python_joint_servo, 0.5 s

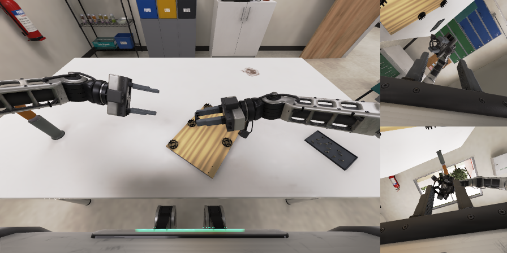R joints 74 56 -98 111 -15 31 88, 386 -33 155, 0 97 -22, -99 3 14, 37. L joints 91 64 -110 105 -6 47 26, 415 111 193, 0 -97 -24, 63 -19 76, 56. Torso joints 349. Base. Head 0 52. Camera 115 0 455, 62 0 -79, 0 -100 0
right.servo_j([1.286, 0.980, -1.709, 1.937, -0.255, 0.549, 1.533])
right.gripper.move(0.037)
left.servo_j([1.580, 1.110, -1.915, 1.827, -0.109, 0.812, 0.453])
left.gripper.move(0.056)
torso.move(0.349)
base.move(0.000, 0.000, 0.000)
head.move(-0.002, 0.908)

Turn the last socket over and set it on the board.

right.servo_j([1.482, 1.006, -1.851, 2.101, -0.804, 0.463, 1.257])
right.gripper.move(0.027)
left.servo_j([1.888, 1.277, -1.974, 1.741, -0.516, 1.148, 0.548])
torso.move(0.351)
head.move(0.000, 0.906)
